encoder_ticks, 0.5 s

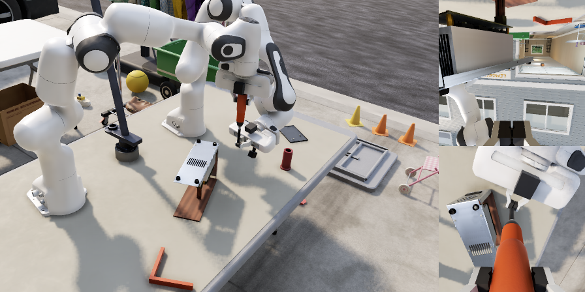R joints 14 18 41 92 -12 73 -45, 472 129 380, 1 1 -100, 98 21 1, 35. L joints -23 17 27 138 76 76 28, 475 140 193, -17 -97 -19, 99 -17 0, 2. Camera 1164 -1007 1012, -48 70 -53, 80 59 6
2213,2257,2516,3099,1911,2883,1539,35,1791,2245,2357,3620,2907,2914,2365,2

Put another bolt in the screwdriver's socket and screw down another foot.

2214,2259,2515,3093,1913,2889,1541,0,1791,2249,2356,3617,2906,2913,2364,17
